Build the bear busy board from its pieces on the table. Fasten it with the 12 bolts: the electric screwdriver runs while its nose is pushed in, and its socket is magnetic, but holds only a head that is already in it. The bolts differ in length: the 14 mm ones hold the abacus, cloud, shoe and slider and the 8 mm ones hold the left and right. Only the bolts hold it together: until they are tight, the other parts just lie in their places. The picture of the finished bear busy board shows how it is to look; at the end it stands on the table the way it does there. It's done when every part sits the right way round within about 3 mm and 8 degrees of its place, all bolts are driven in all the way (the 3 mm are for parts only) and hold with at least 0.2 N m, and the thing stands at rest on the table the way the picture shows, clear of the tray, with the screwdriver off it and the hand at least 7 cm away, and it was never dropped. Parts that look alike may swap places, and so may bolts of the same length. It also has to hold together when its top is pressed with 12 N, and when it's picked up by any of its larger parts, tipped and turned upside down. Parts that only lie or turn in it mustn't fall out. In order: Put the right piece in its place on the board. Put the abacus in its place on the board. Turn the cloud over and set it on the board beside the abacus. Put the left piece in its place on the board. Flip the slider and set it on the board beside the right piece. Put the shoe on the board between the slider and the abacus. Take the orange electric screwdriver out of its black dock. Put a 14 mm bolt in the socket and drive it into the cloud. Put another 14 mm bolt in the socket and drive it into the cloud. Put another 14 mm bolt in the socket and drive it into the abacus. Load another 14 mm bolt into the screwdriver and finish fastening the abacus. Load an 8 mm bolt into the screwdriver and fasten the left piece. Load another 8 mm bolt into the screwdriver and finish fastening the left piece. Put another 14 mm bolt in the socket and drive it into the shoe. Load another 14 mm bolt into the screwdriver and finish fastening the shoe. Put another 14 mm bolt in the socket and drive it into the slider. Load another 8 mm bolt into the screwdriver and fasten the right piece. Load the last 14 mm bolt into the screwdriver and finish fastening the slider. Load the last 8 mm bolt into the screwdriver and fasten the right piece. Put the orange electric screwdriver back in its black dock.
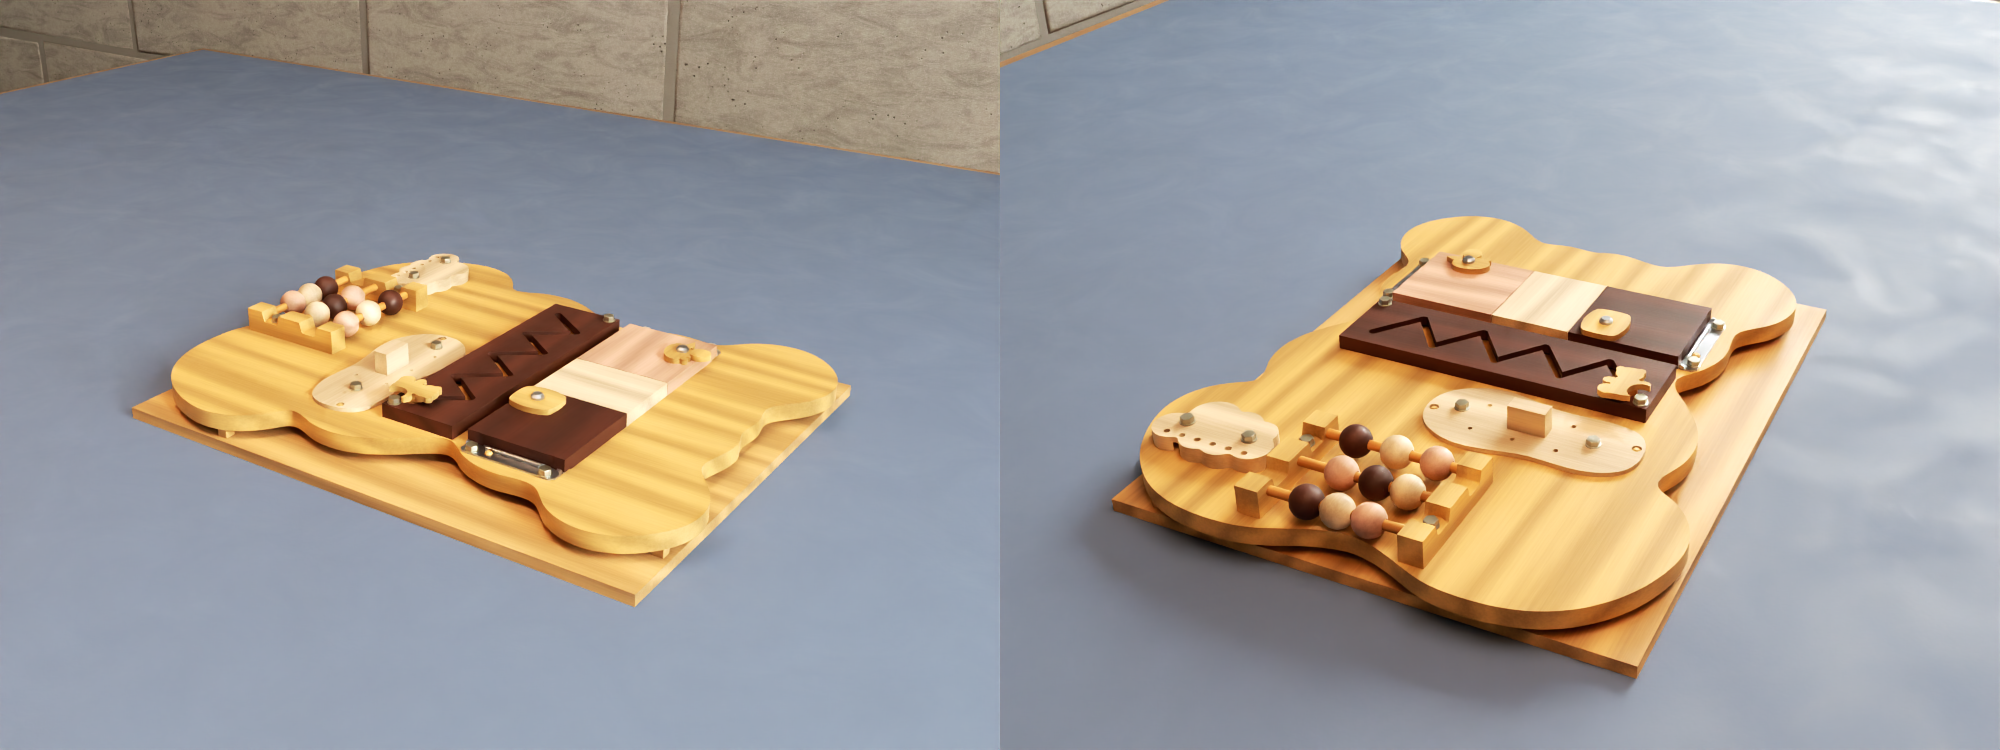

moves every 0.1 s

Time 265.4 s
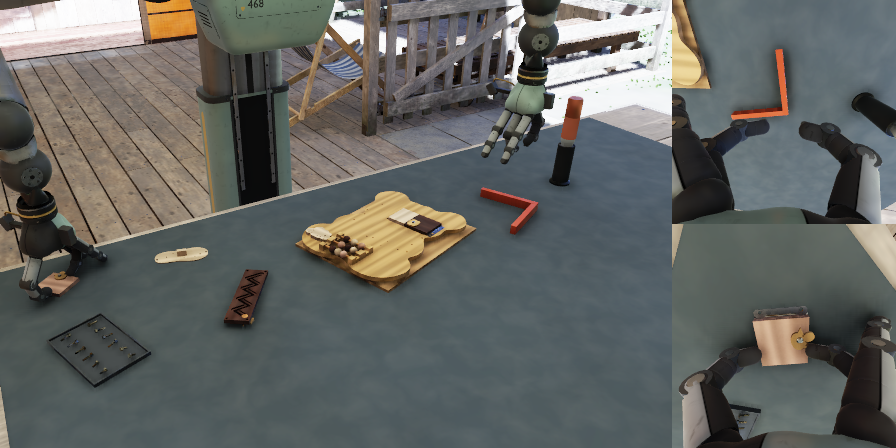C530 R375660478500600502531498595046t500467629i523594636m500530630r477595636e341540522 L601627555500600499573501569031t500525629i523397629m500477631r477398629e602525623

hold
Rr500502498
Ri500498501
Ri500497502
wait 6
Rt500503499m500497500r500502499
